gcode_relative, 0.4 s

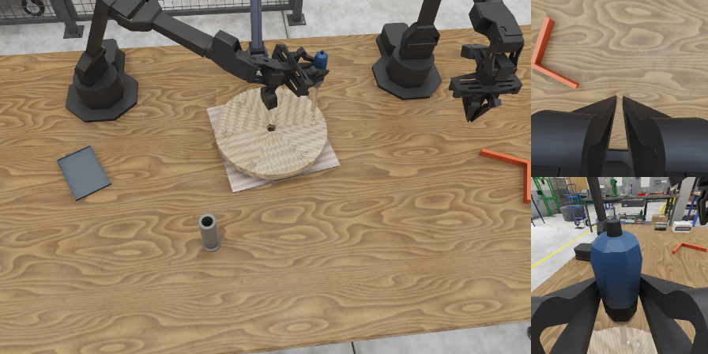R 231 136 977, -30 89 -35, 95 32 1, 31. L 400 469 957, 10 0 -100, -1 -100 -1, 6. Camera 1031 -111 1744, -54 8 -84, 11 99 2

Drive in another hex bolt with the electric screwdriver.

T1 G91 G1 X-60.2 Y-34.4 Z8.8 A0.0 B-0.3 C4.9 S21.2
T2 G91 G1 X0.0 Y0.0 Z0.0 A0.0 B0.0 C0.0 S6.3
